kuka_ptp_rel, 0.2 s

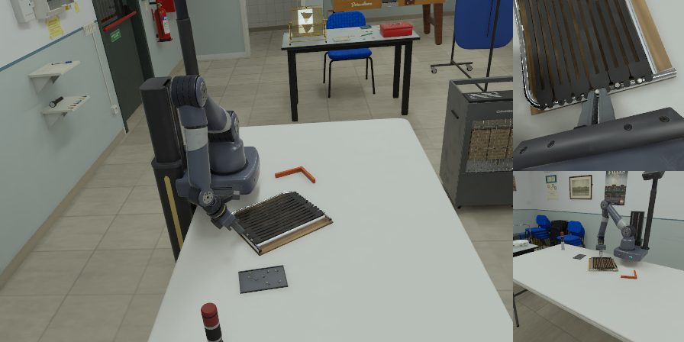R joints 95 55 111 37 42 16, 125 -265 36, 43 30 -85, 57 -82 0, 6. Torso joints 531. Base. Camera 399 -1564 986, -13 87 -48, 99 9 -10

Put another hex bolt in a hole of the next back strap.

PTP_REL {A1 0.01, A2 0.14, A3 0.03, A4 0.11, A5 -0.14, A6 -0.16}
GRIP(0.3)
